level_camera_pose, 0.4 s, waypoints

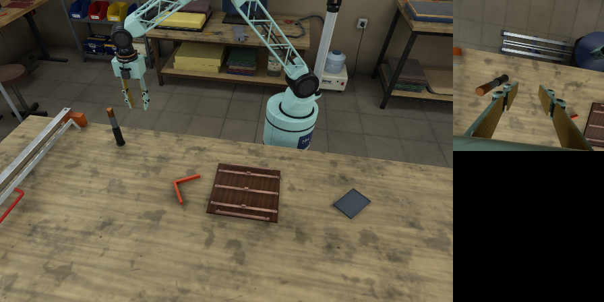R -433 863 1208, -1 100 0, 99 1 -16, 60. Base. Camera 1120, 0 70 71, 100 0 0
R392716552499600500599501484060 B500500500

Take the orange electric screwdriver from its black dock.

R371707550499600500599501483060
